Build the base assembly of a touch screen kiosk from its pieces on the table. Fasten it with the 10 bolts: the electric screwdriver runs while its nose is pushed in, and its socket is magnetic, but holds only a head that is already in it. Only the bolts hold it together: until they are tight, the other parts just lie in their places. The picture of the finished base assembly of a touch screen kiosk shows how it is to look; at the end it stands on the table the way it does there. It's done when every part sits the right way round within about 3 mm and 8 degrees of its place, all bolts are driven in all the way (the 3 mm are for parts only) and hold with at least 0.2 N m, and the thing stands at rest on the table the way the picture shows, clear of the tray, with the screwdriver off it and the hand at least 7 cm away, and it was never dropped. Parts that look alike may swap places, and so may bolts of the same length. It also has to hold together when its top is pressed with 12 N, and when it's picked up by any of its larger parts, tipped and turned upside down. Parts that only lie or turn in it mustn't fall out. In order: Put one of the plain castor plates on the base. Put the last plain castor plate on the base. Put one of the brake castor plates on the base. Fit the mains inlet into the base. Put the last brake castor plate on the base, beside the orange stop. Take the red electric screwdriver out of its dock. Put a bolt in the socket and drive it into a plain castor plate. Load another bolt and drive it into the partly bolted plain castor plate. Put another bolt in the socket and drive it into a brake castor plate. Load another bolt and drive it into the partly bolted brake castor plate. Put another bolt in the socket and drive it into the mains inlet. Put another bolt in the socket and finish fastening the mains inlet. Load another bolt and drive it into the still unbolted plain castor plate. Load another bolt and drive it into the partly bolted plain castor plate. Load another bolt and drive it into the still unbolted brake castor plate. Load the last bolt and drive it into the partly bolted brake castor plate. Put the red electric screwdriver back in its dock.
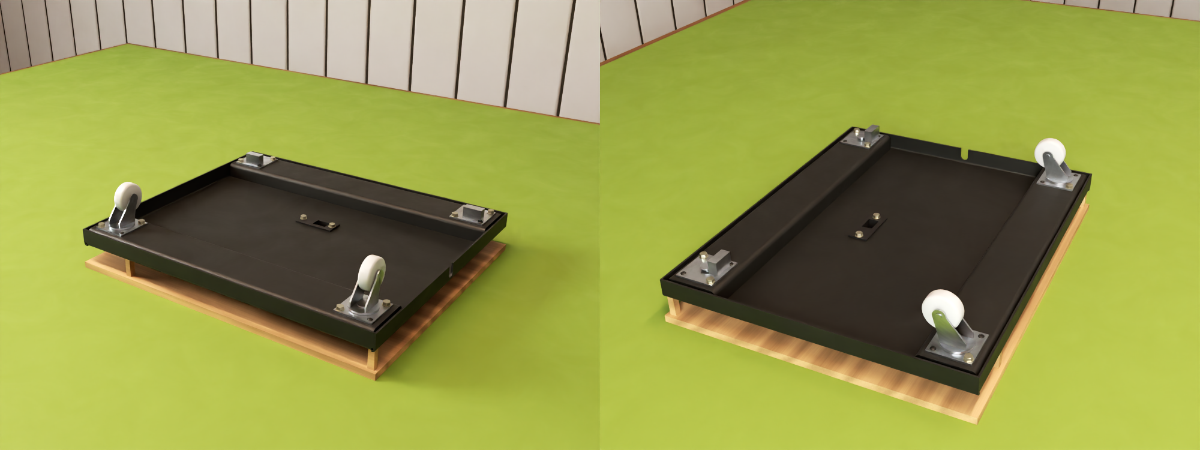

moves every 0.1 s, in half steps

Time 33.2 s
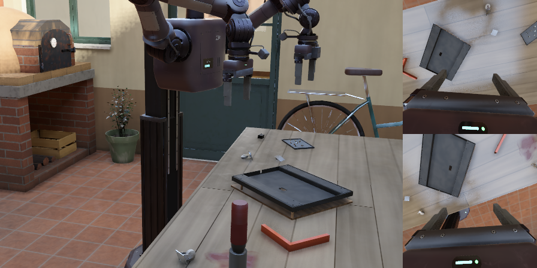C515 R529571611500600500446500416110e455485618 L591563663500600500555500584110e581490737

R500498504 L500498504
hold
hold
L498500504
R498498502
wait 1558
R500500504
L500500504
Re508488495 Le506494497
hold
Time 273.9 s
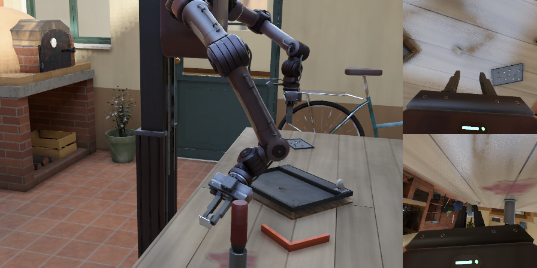C515 R508633531446553435584525451015e519530562 L592614727500600500509500600046e563515788

R549494584523458516500e562484529
R549494584523460518500e561486533
R549496586525460518500e559488537
R547496586525460518500e555488539
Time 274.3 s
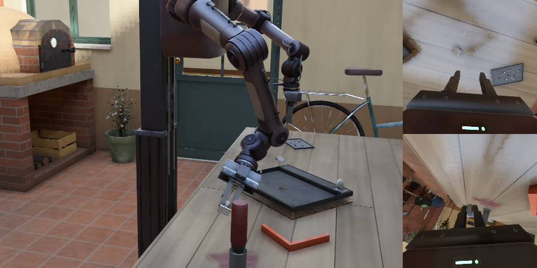C515 R520632550461560430589542486015e532526568 L592614727500600500509500600046e563515788

R547494586523460516500e551488540
R547494586523460516500
R547494586525458516500e539488537
R547496586525458516500
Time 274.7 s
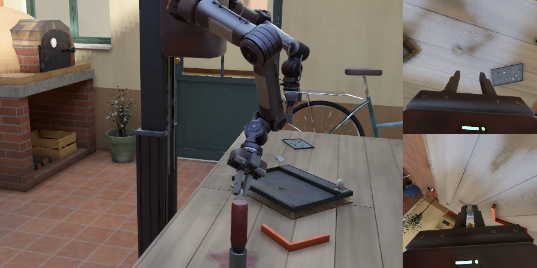C515 R530631569475568431582553522015e541524577 L592614727500600500509500600046e563514788

R547496584523460516500
R547496582523460518500
R549496584525458516500
R549496586525458516500
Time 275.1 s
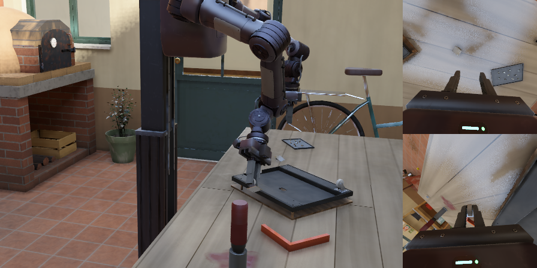C515 R542630588486577438562555556015e548521584 L592614727500600500509500600046e563514788

R547498588525460516500
R549498590525460516500
R547498590525460516500e525484536
R543498590525460516500
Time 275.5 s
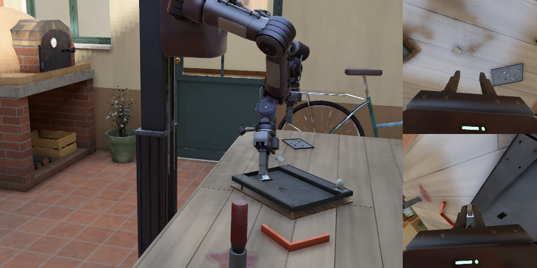C515 R553630608493586450534549580015e553519591 L592614727500600500509500600046e563515788

R543496588525458516500
R545496588525458516500
R547496586525460516500
R545496586525460516500
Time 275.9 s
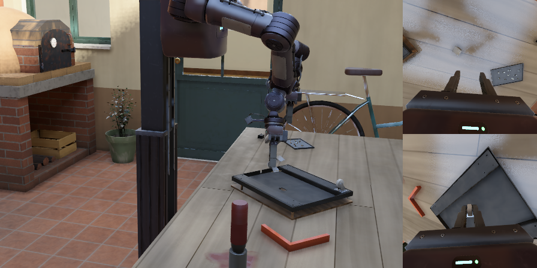C515 R563629628495594465500535594015e556516598 L592614727500600500509500600046e563515788

R543496586525458516500
R543496588525458516500
R541496586523460516500
R537496581523462516500
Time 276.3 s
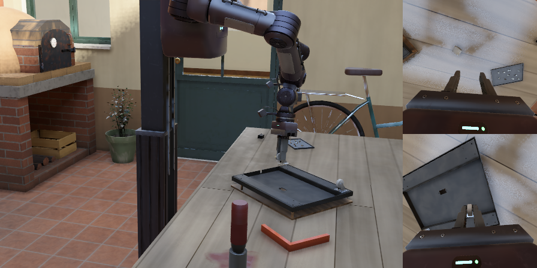C515 R573628648491598480467516593015e559515607 L592614727500600500509500600046e563515788

R532502571521468514500
R524512552515474509500
R513522533510484505500
R507526515506492501500
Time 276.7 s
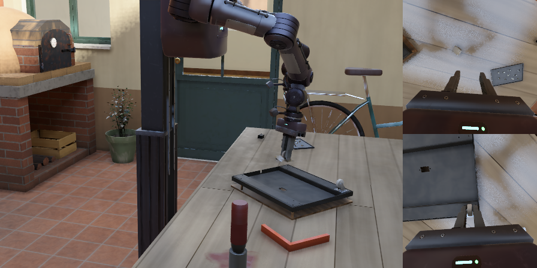C515 R579631660486598489448502586015e560517616 L592614727500600499509500600046e563515788

R502524504
R498518500500500500500
R498510500
hold
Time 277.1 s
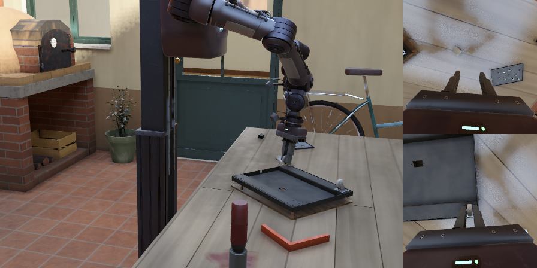C515 R579635661485598490447501585015e559520619 L592614727500600500510500600046e563515788

hold
hold
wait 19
R496500498
R496502496
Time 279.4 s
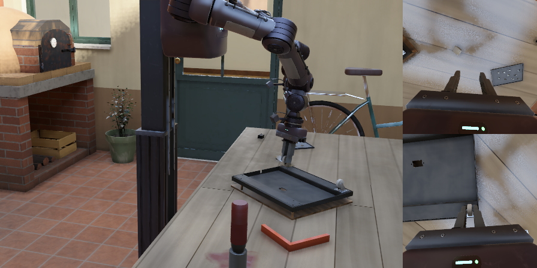C515 R579636661485598490447501585015e559520619 L592614727500600499509500600046e563515788

R494502496500500498500
R497500494
R496500496500498498500
hold
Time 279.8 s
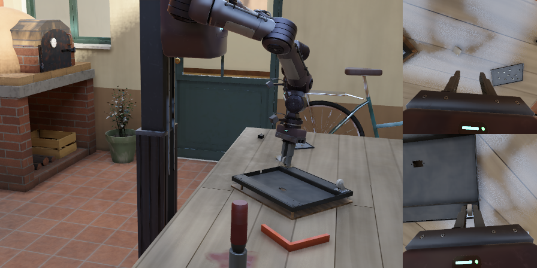C515 R579636660487599490447502585015e559520618 L592614727500600500509500600046e563515788

R498498498500500500500
hold
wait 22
R496500500
R496502500
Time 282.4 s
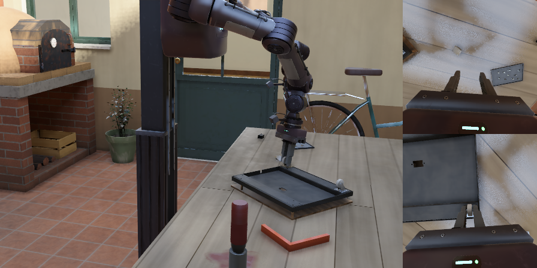C515 R579636660486599490447502585015e559520618 L592614727500600499509500600046e563515788

R496504500
hold
R498502498
hold
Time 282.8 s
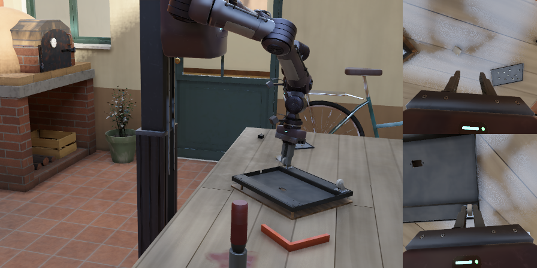C515 R579637660487599490447502585015e559521618 L592614727500600499509500600046e563515788

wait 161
R496500500500500500515
R496500500500500500511
hold
hold
hold
